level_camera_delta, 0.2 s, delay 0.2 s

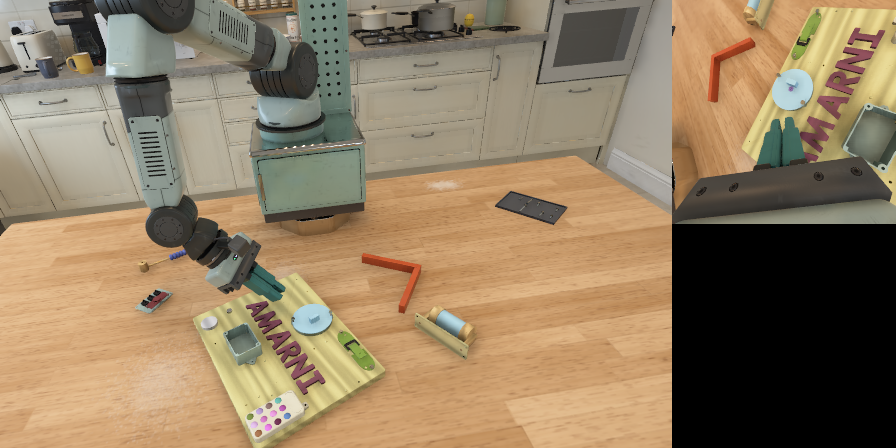R -148 512 575, 64 77 3, -30 28 -91, 6. Camera 575, -4 54 84, 100 7 0

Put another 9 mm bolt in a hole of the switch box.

R491490438518527541494
